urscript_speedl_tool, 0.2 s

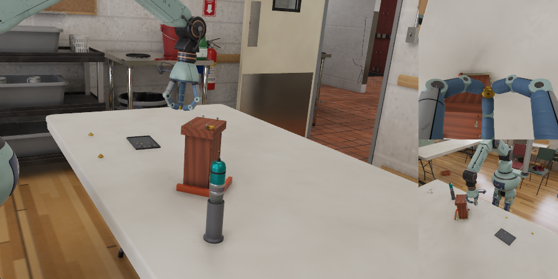R -74 290 1243, -8 99 -10, 81 12 57, 15, tips 0 -15 132, 14 7 132, -14 7 132. Base. Camera 494, 2 29 96, 100 -6 0

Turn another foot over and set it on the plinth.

speedl(in_tool([-0.203, 0.081, -0.064, -0.04, 0.01, -0.55]), a=5)
rq_move(255)
set_thumb([0.000, 0.000, 0.000])
set_index([0.000, 0.000, 0.000])
set_middle([0.000, 0.000, 0.000])
set_base([0.000, 0.000, 0.00])
